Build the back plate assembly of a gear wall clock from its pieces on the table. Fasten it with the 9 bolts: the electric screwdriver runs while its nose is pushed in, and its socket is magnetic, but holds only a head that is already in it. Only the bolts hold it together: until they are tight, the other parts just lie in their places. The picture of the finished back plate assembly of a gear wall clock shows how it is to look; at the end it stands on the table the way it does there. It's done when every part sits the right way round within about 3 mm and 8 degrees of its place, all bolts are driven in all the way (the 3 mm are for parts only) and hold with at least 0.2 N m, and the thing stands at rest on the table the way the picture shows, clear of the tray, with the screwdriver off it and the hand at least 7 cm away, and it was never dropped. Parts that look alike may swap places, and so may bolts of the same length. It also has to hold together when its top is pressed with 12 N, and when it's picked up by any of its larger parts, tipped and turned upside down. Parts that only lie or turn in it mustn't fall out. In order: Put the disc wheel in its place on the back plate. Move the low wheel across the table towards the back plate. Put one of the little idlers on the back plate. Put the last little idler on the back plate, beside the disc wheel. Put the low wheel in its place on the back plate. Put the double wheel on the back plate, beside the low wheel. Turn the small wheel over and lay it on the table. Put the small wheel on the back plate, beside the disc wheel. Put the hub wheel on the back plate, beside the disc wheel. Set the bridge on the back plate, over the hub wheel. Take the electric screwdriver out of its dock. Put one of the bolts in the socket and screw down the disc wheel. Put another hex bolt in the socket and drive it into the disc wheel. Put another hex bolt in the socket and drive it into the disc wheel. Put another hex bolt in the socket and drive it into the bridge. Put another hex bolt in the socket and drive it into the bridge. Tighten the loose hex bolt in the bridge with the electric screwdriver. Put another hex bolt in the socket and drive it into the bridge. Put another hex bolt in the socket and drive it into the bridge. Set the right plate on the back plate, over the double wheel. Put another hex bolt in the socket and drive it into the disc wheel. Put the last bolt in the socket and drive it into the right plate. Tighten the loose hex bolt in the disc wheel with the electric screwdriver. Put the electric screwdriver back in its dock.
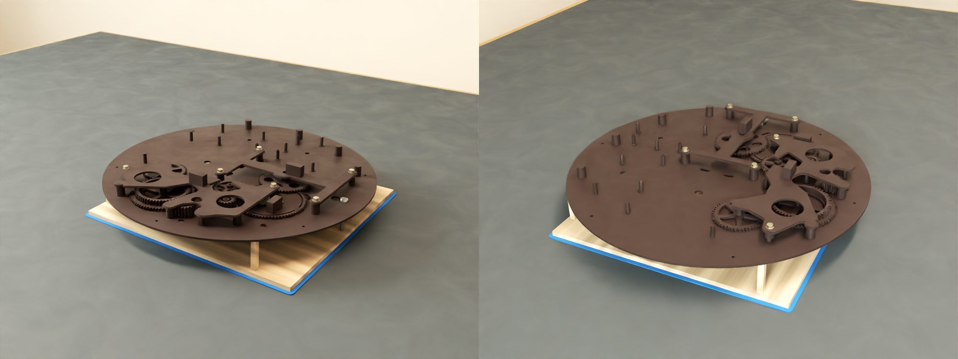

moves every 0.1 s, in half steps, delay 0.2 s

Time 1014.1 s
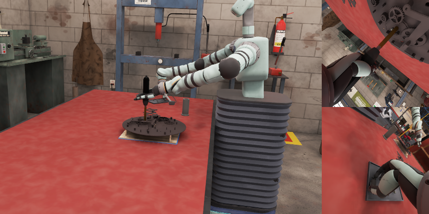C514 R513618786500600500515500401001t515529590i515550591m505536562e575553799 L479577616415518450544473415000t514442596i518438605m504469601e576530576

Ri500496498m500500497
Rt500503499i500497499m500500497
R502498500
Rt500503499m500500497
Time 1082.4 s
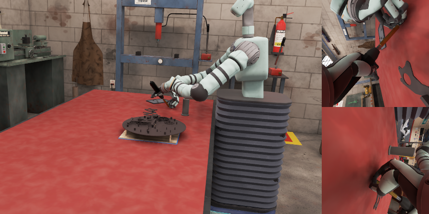C514 R521617736438576479544511411000t516535590i516545591m506538553e595569804 L494599722427567513499517402000t515442596i517438606m504468601e555568627

L509504505
L509504503
L507502503
Ri503488491 L507502503
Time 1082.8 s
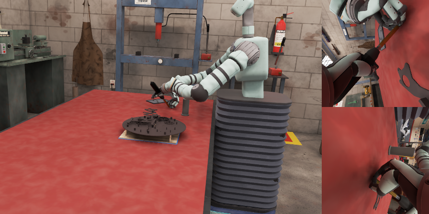C514 R521617736438576479544511411000t516535590i516545591m506538553e595569804 L495600723427567513499517402000t514442596i517438606m504468601e556568628

L509502503
L509500505
hold
L507498503
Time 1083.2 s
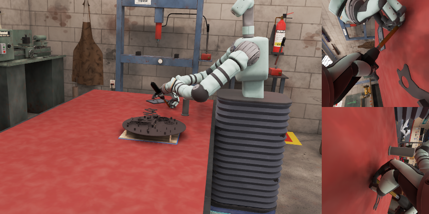C514 R521617736438576479544512411000t516535590i516545591m506538553e595569804 L496600723427568513499517402000t514442596i517438606m504468601e556569628

L507498503
hold
hold
hold
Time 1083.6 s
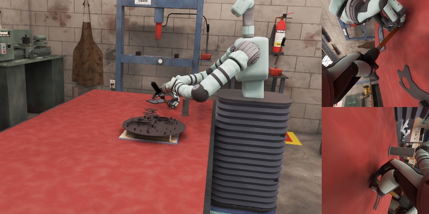C514 R521617736438576479544512411000t516535590i516545591m506538553e595569804 L496600723427568513499517402000t514442596i517438606m504468601e556569628

hold
hold
hold
hold
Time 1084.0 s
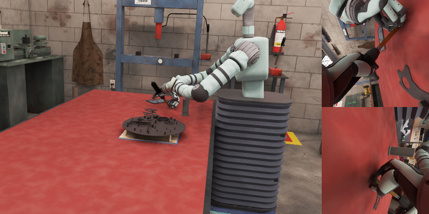C514 R521617736438576479544512411000t516535590i516545591m506538553e595569804 L496600723427568513499517402000t514442596i517438606m504468601e556569628

hold
Rt501511494i503488492
Rt500505498i501494497 L504498501m501504498
Rt500499500i500499500 L502498500
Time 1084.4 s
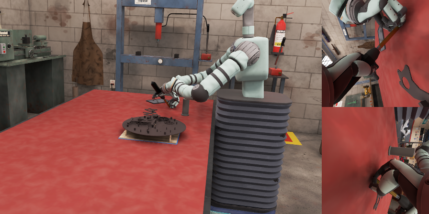C514 R521617736438576479544512411000t516535590i516545591m506538553e595569804 L496600723427568513499517402000t514442596i517438606m504468601e556569628

Ri500501500 L502498500
Rt500498500i500502500 L502498500t504477480m501505497
Rt500498500i500503500 L502496500
L502496500
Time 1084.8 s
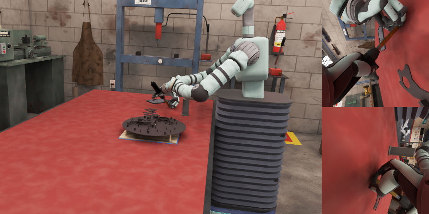C514 R521618736438576479544511411000t516533589i516545590m506538553e595569804 L496600723427568513499517402000t514442596i517438606m504468602e556569628

R500498498t500498500i499503501 L500492498t504478481
Ri499504502 L495486495
L490480491
L488478490
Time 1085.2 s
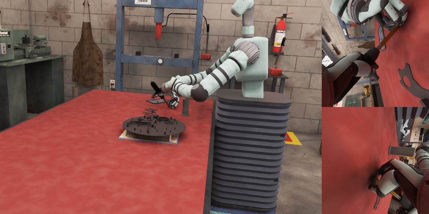C514 R520618736438576479544511411000t516531589i516547590m506538553e595569804 L495599723427567513499517401000t515442596i517438606m504468601e555568627

L486476488
Rt500501500 L488474488
L490478489
Ri499502502 L488484490
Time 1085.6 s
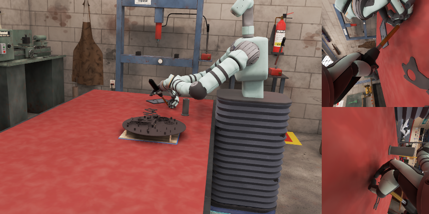C514 R520618736438576479544511411000t516531589i516548590m506538553e595569804 L492594720427567512499517401000t515442596i517438606m504468601e552564626

L492490491
Lt504478482
hold
hold
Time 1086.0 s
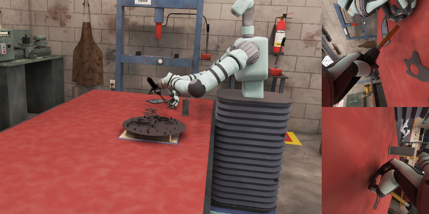C514 R521617736438576479544511411000t516532589i515548591m506538553e595569804 L490593719427567512499517401000t515442596i517438606m504468601e551562624

hold
hold
Ri499503501 Lt504477481
hold
hold
hold
hold
hold
Ri500502501
hold
hold
Ri500501501
Ri499501502
hold
hold
hold
hold
hold
hold
hold
Ri500501500
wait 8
Lm501506496
hold
hold
Lm501505497
hold
hold
hold
Ri499501501
hold
hold
hold
L499492496
L492482489
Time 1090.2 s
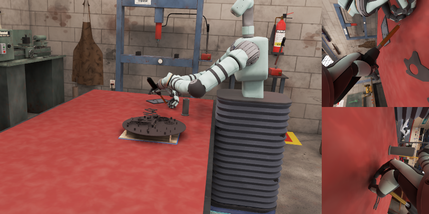C514 R521618736438576479544511411000t516532589i515548591m506538553e595569804 L490593719427567512499517401000t515442596i517438606m504469601e551562624

R502492500t500496501i499505502m500500501 L488470476498498500500
R502474500499504496500t499495501i499506502m500499505 L485462460494494503500
R499456506498512490500i499504501m500498506 L485456444491490506500
R488448522499522482500i500501499m500499506 L482452428487486508500
